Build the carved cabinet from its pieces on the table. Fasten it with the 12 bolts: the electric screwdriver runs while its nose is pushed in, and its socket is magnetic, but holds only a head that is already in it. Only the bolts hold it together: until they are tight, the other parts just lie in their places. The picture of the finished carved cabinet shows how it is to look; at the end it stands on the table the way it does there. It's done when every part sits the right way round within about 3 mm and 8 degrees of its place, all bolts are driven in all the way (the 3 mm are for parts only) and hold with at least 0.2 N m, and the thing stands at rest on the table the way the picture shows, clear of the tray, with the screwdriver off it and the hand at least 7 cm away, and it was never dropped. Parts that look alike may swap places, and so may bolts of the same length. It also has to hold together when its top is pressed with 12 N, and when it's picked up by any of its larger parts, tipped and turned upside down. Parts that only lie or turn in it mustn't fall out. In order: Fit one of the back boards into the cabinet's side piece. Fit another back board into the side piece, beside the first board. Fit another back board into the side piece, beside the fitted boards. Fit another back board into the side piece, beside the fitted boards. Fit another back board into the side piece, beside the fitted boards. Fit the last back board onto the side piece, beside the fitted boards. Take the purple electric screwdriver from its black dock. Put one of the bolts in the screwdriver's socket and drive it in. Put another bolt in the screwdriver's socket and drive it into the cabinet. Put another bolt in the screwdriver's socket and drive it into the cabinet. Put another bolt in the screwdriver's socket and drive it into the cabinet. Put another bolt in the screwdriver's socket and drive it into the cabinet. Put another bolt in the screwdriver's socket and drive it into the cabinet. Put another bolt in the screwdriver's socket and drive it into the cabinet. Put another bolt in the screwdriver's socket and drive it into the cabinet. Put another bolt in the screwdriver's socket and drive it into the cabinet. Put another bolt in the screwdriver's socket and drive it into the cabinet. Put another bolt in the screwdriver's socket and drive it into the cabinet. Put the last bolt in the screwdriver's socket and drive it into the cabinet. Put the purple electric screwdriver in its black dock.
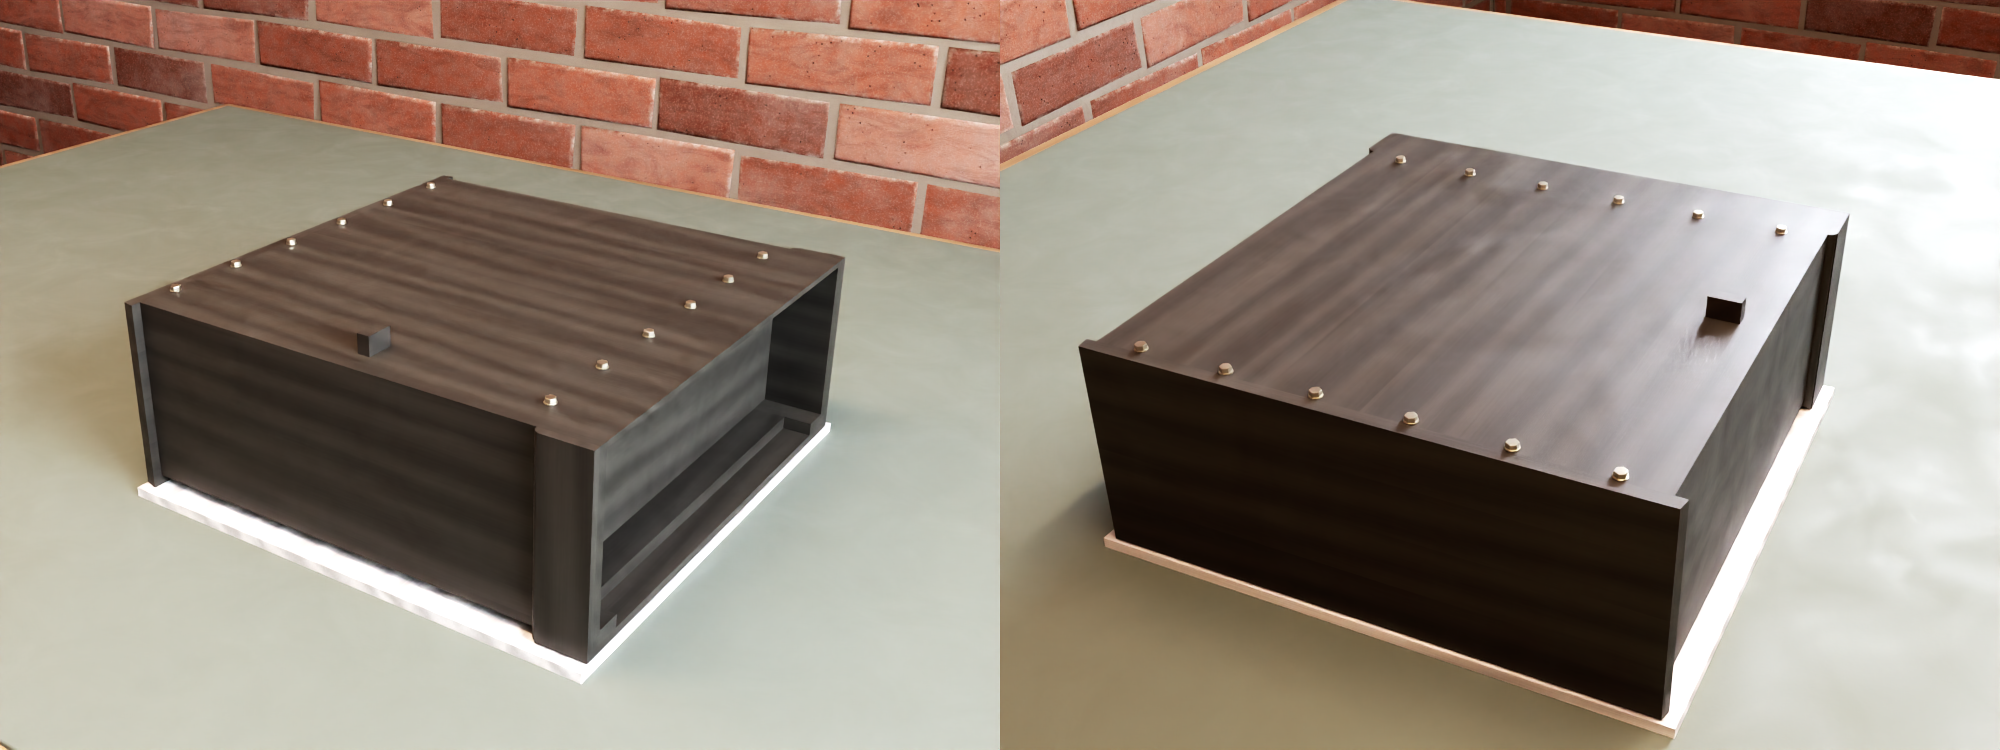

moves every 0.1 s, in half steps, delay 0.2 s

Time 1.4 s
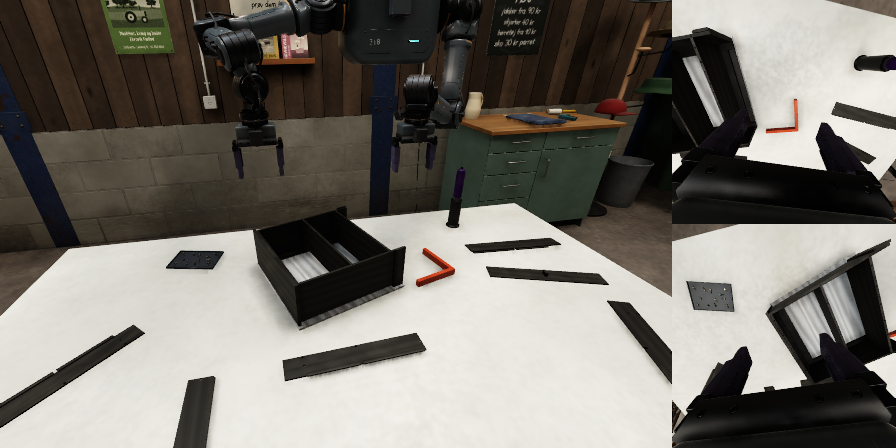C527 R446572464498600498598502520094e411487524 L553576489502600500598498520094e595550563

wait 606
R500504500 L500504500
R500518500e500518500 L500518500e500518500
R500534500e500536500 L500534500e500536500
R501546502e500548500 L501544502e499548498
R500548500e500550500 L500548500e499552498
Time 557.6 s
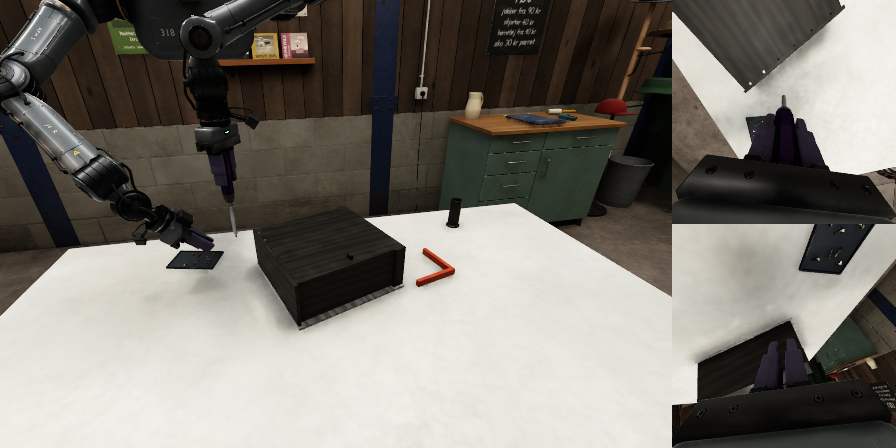C527 R411616446555574539467477592011e321513445 L434565438499600498469497405027e489462470

R465520541522528550500 L561498499e541490522
R462522544519528553500e521518501 L554510504
R463518541515528552500 L542514501e521500514
R462522544513530553500e527522504 L525526505
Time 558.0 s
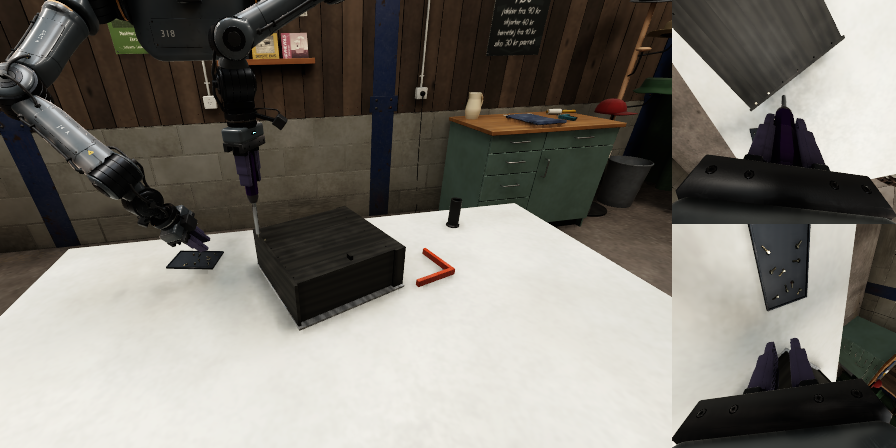C527 R402621455536583543496455589020e325515445 L446567439499600498469498405027e500461475

R463518541511530553500 L510522499e500510500
R461520542507530553500e532524508 L503522503
R464518539502530552500 L499510496e495504497
R461522542499530555500e538528515
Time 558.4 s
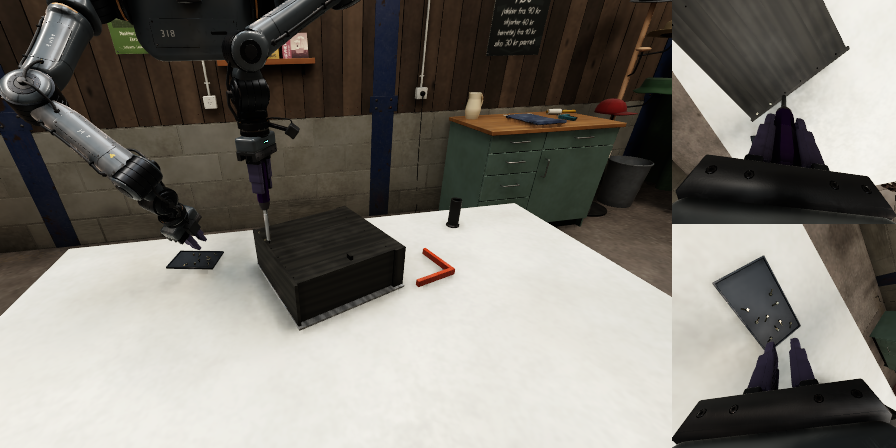C527 R392625466508588547540454580020e331518446 L453572440499600498469497405027e503463478

R464520539496530554500 Le497494499
R461524542494530552500e548522512
R463522541492526547500e550510505
R462530540491520537500
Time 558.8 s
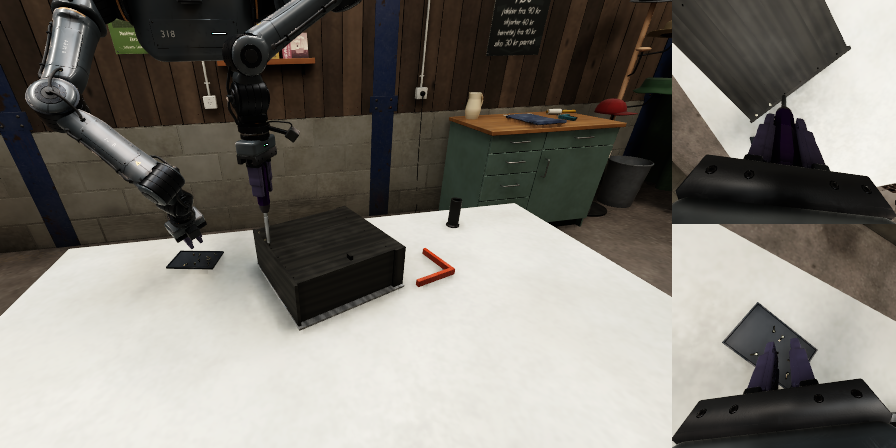C527 R383629475482587546572479567020e340523450 L453573440499600498469498405027e503464477

R469532533493512523500
R481532521497506511500
R497524505
R499512498
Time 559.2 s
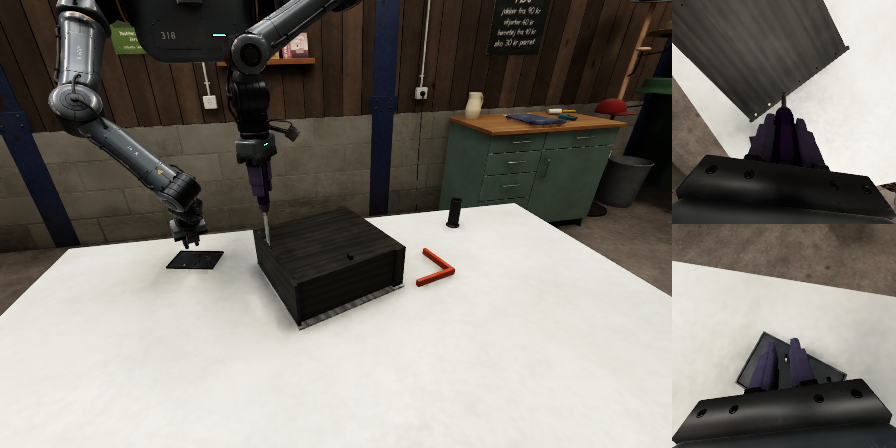C527 R375636483467583545582502557020e347527454 L453573439499600498469497405027e503464477

hold
R500500500
hold
hold
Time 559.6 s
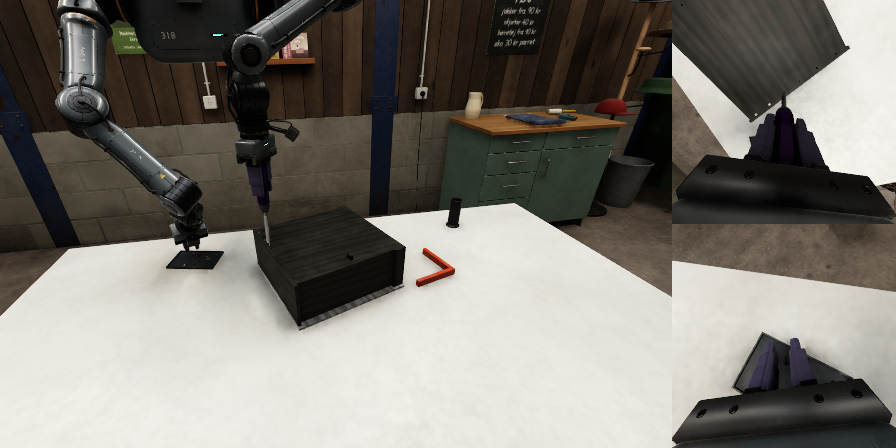C527 R375638483467583545582502557020e349528456 L453573439499600498469497405027e503465477

hold
hold
hold
hold
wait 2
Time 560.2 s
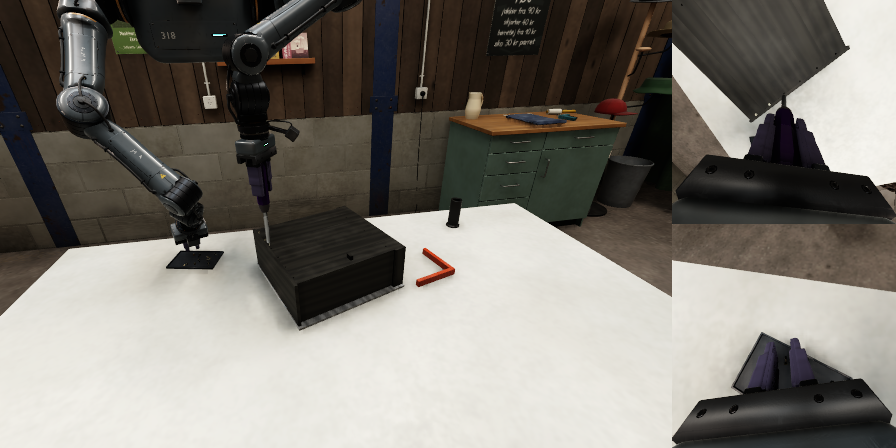C527 R375638484467583545582502557020e349528456 L453573439499600498469497405027e503465477

hold
hold
hold
hold
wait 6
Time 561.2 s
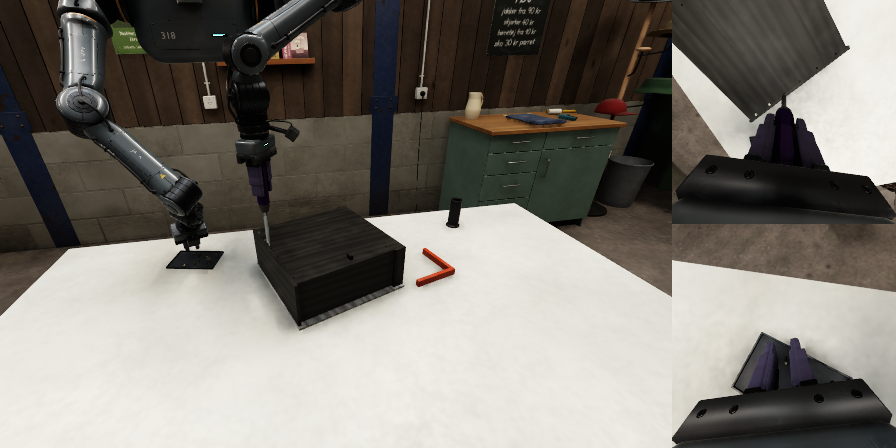C527 R375638483467583545582502557020e349528456 L453573439499600498469497405027e503465477

hold
hold
hold
hold
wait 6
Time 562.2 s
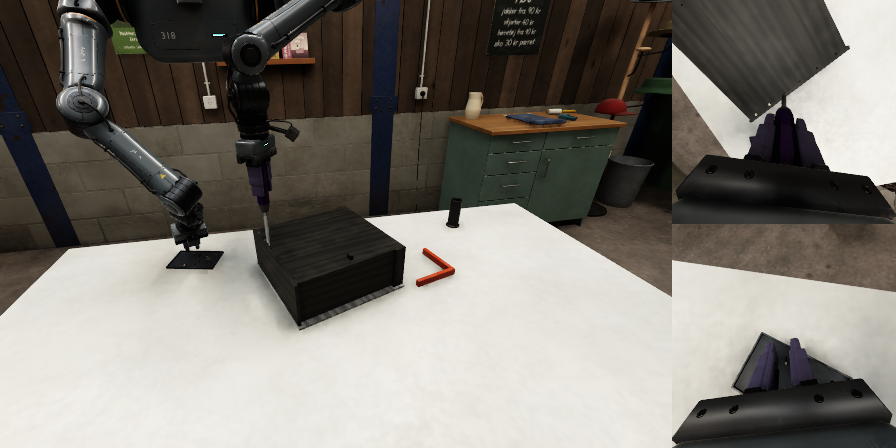C527 R375638483467583545582502557020e349528456 L453573439499600498469497405027e503465477

hold
hold
hold
hold
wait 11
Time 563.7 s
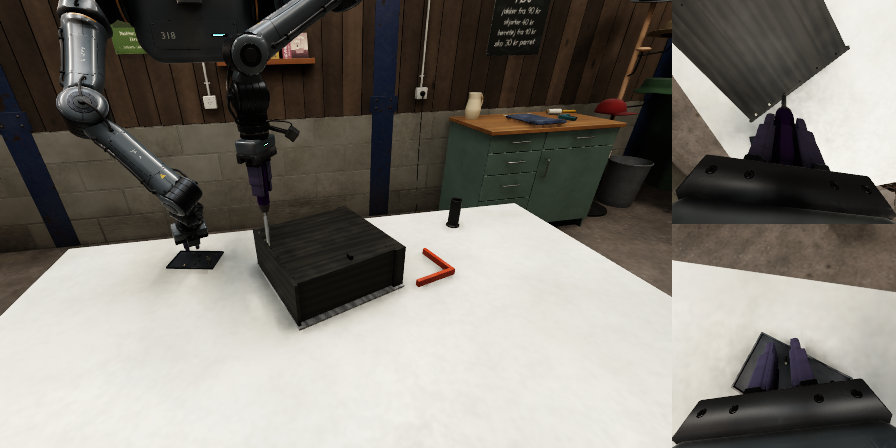C527 R375638483467583545582502557020e349528456 L453573439499600498469497405027e503465477

hold
hold
hold
hold
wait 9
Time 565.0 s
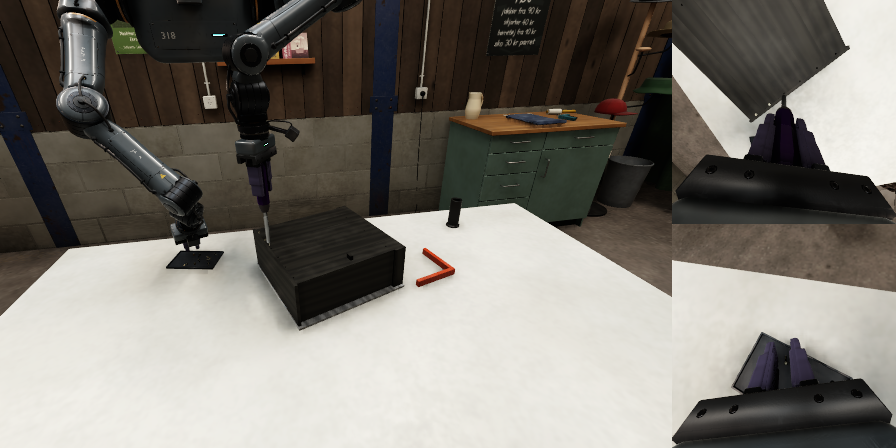C527 R375638483467583545582502557020e349528456 L453573439499600498469497405027e503465477

hold
hold
hold
hold
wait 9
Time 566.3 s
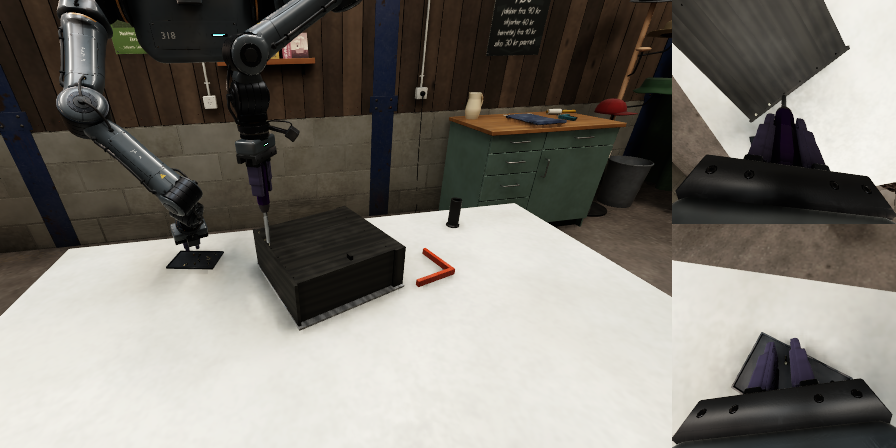C527 R375638483467583545582502557020e349528456 L453573439499600498469497405027e503465477

hold
hold
hold
hold
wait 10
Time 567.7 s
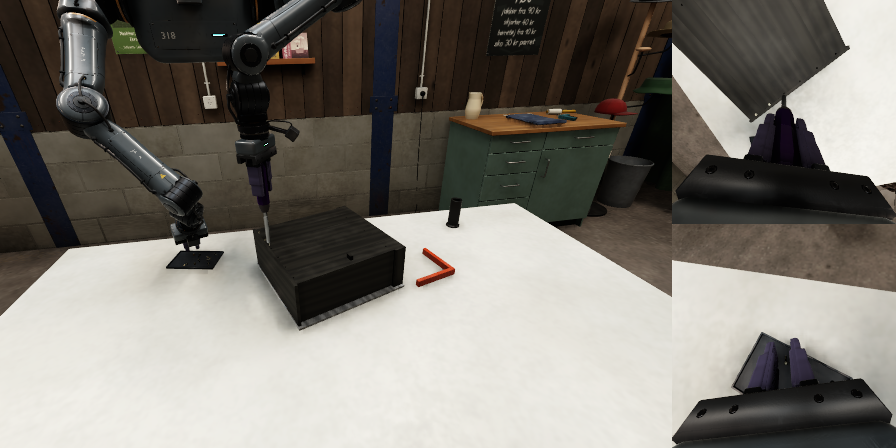C527 R375638483467583545582502557020e349528456 L453573439499600498469497405027e503465477

hold
hold
hold
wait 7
R500500500500500500491
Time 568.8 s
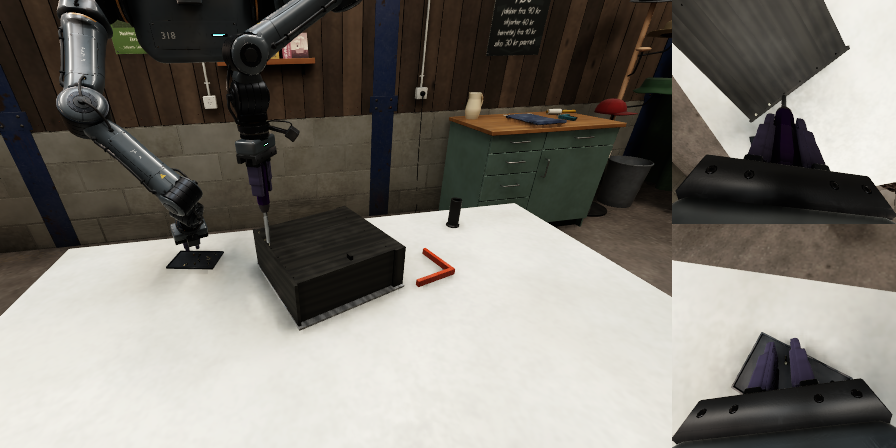C527 R375638483467583545582502557020e349528456 L453573439499600498469497405027e503465477

R500502500500504500500 L504500499
R499504498500510500500e496498495 L506502498
R499506498500512500500 L504504499
R501508497500510500500 L504504499
R500508500500508500500 L504504501
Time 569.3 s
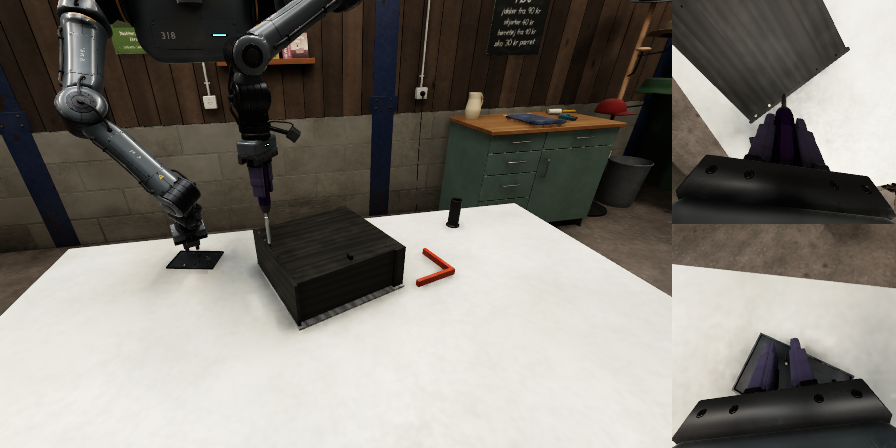C527 R375639483469583546585502553015e349528456 L453574439499600498469497405027e503465478

R502508499500506500500 L503504501
R499508498500504500500 L500502500
R500506500 L499502498
R500506500
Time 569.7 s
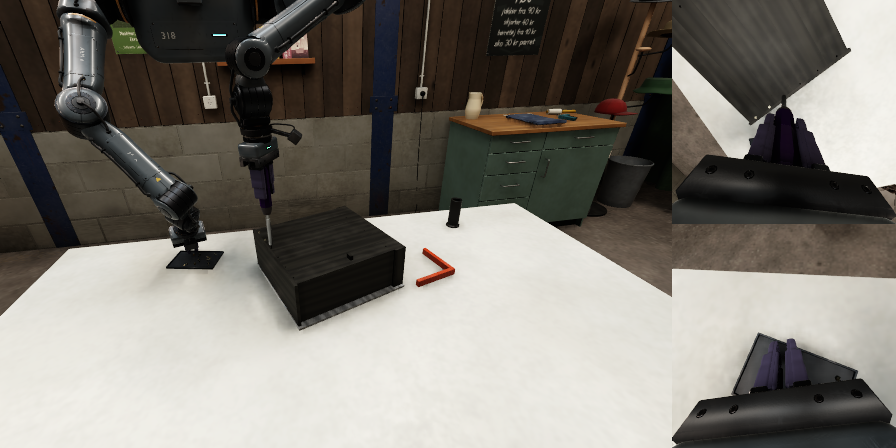C527 R375641483472583548588502548011e348529456 L454575439499600498469497405027e503466478

R500506500 L502502499
R500504500 L502502499
R500504500
hold
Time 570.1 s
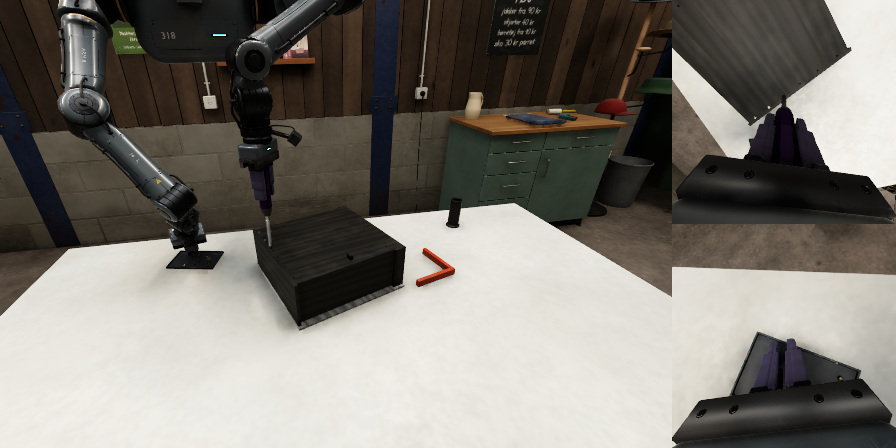C527 R375642483472583548588502548011e349529457 L454576439499600498469498405027e503466478

hold
R500502500500500500489
L500498500
hold
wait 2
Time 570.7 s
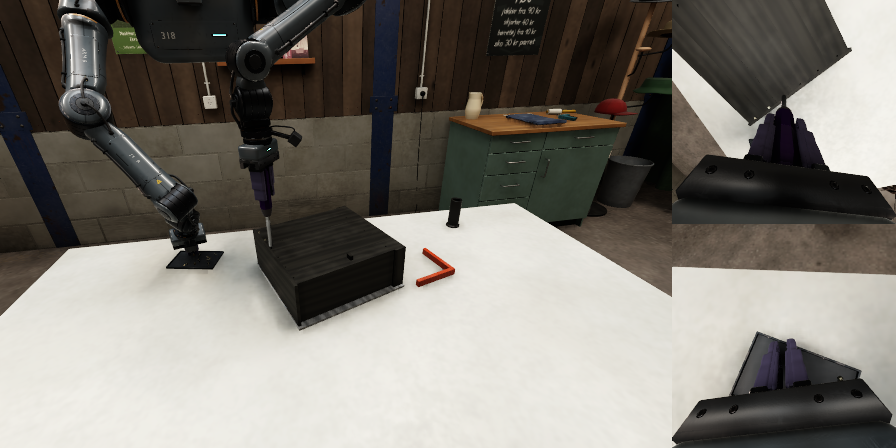C527 R375642483472583548588502548007e350529457 L454576439499600498469497405027e503466478

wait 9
R500494500 L500500500
R503474497499500498500 L500502500
R513460487496500495500 L500506500e494498496
R524460471489498487500 L500508500
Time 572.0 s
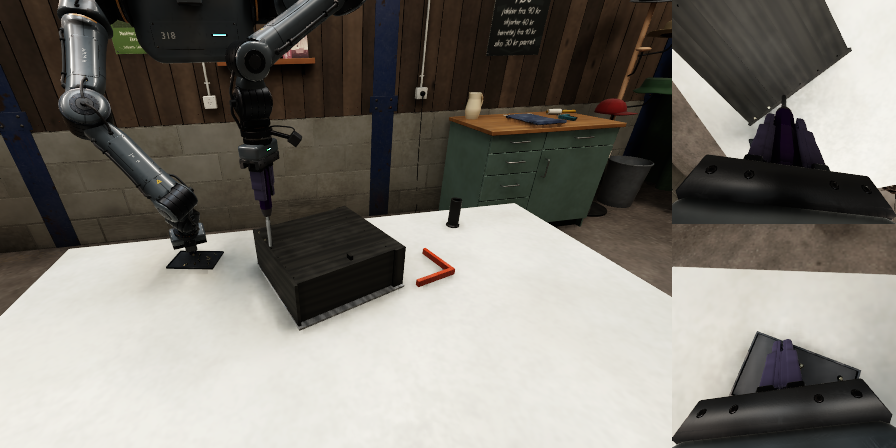C527 R375642483472583548588502548002e349529457 L454576439499600498469497405027e503466478

R534466464484494478500 L502508499
R535474466479494473500 L500510500
R535478466476494472500 L500510500
R531480467476492472500
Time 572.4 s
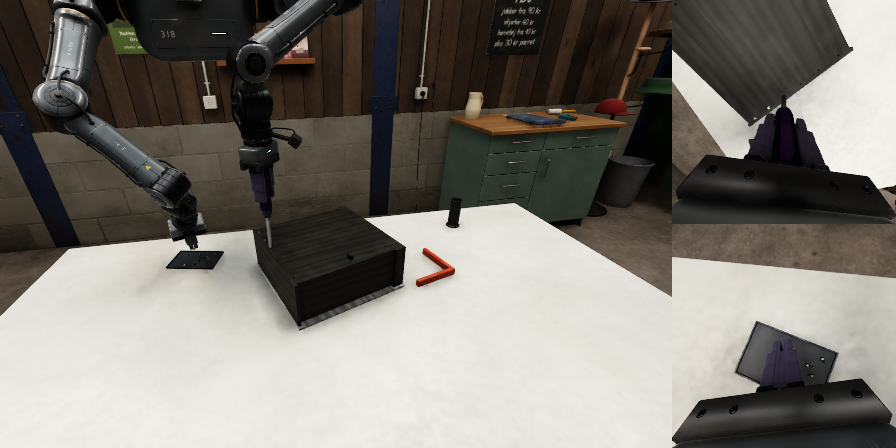C527 R380634478480589541587497550002e341524451 L454577439499600498469498405027e502466477

R533480464476492472500
R534482464474492473500
R535482466473492475500e463486489
R533482466473492475500
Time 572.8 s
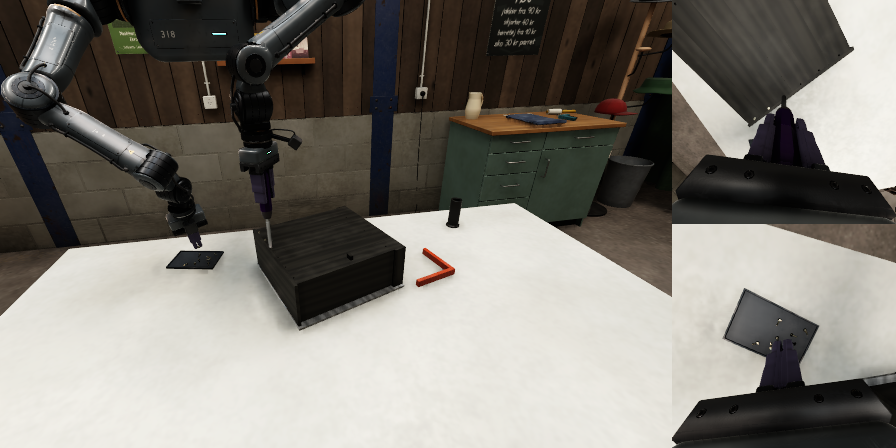C527 R387630471496597525583489555002e329520447 L454578439499600498469498405027e502467477

R533480464473492475500
R532480462471492476500
R534480464471492476500 L500508500
R534480464472492478500e482488495
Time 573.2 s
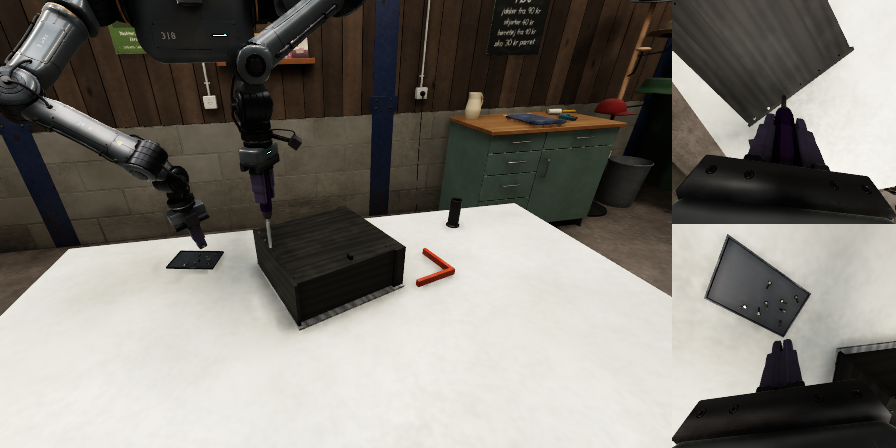C527 R396625462517599503575485564002e322517446 L454578439499600498469498405027e502467477

R534478462470492478500
R536478463468492479500
R533478464468492479500
R533478464469494481500
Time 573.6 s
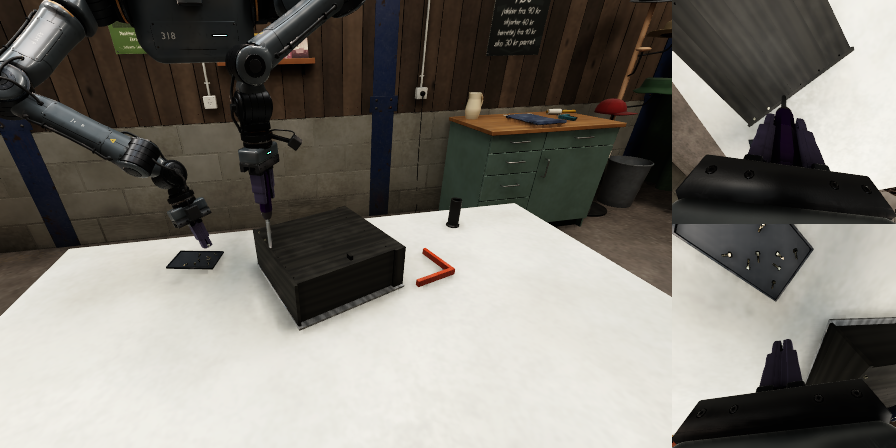C527 R405620453534593483568488572002e317514445 L454578439499600498469498405027e502467477

R532476462469494483500e511500496
R533476464472494484500
R531478467477496487500
R527482472485498492500 L501508502
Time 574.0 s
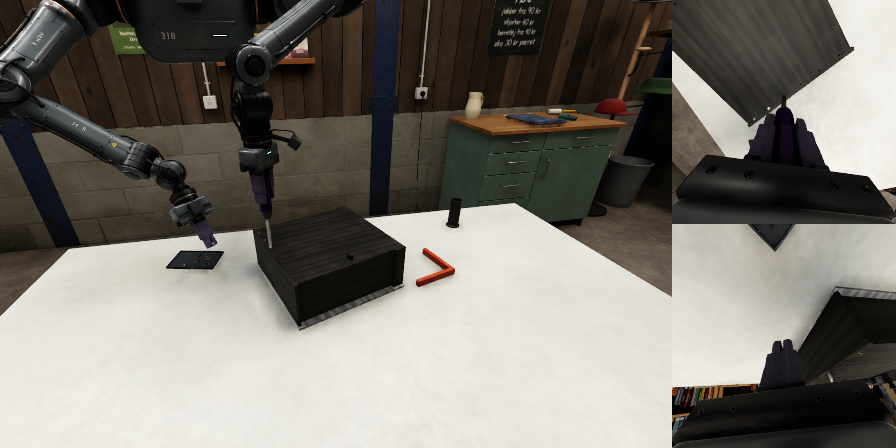C527 R412615445548580465563496577002e317514445 L454578439499600498469498405027e502467477

R520486477492500496500
hold
hold
R501500502
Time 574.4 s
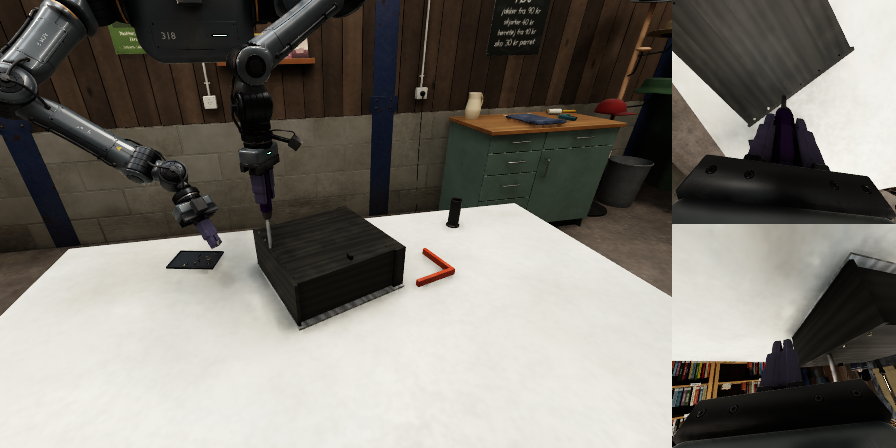C527 R418611438554572456562502579002e320515444 L454578439499600498469498405027e502467477

hold
L500508500
hold
hold
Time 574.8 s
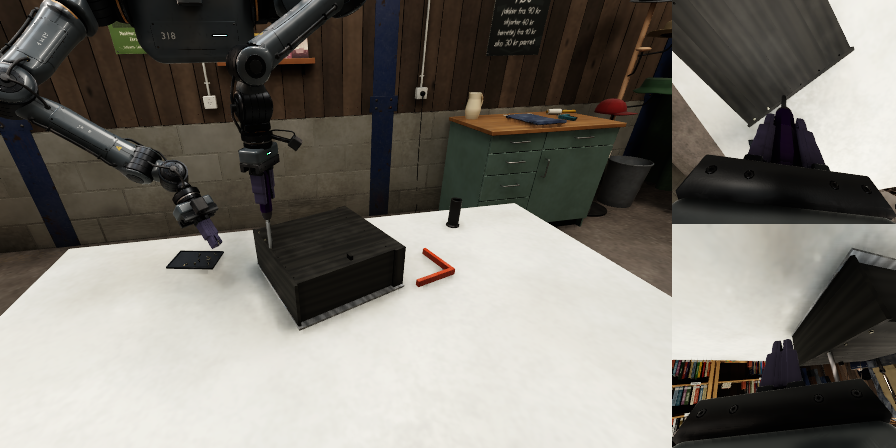C527 R418611438554572456562502579002e320515444 L454578439499600498469498405027e502467477

hold
hold
hold
hold
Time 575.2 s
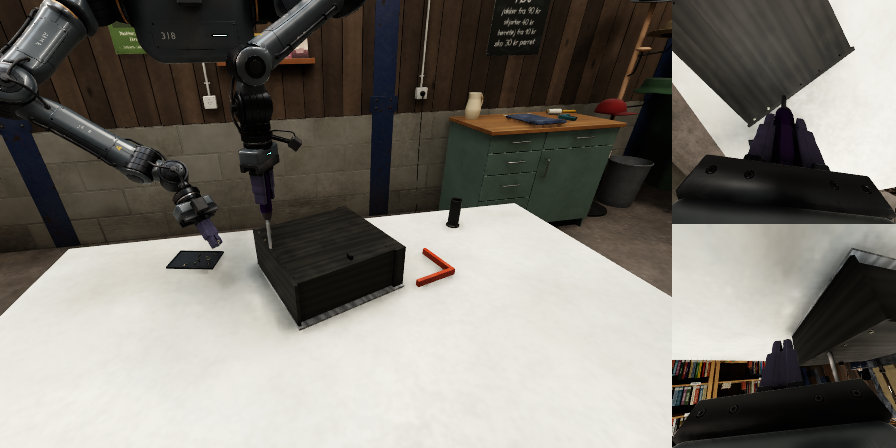C527 R418611438554572456562502579002e320515444 L454578439499600498469498405027e502467477

L501508502
hold
hold
hold
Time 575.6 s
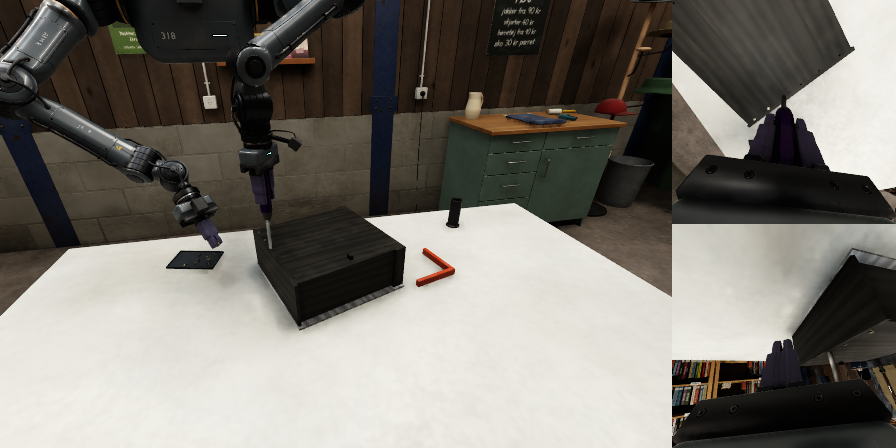C527 R418611438554572456562502579002e320515444 L454578439499600498469498405027e502467477

hold
hold
hold
hold
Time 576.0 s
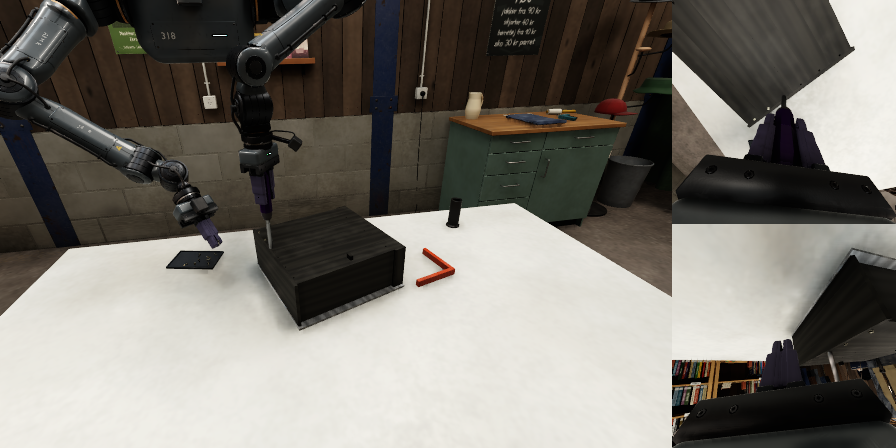C527 R418611438554572456562502579002e320515444 L454578439499600498469498405027e502467477

hold
L500508500
hold
hold
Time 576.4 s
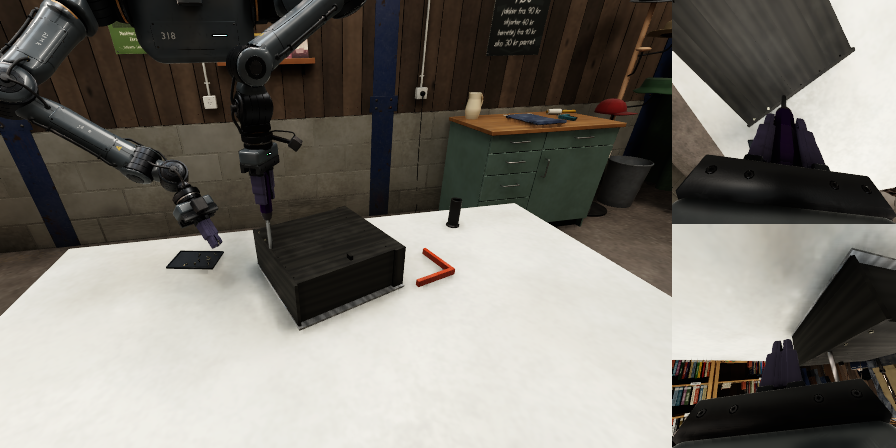C527 R418611438554572456562502579002e320515444 L454578439499600498470498405027e502468477

hold
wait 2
L501502502
L501498502
L500496500
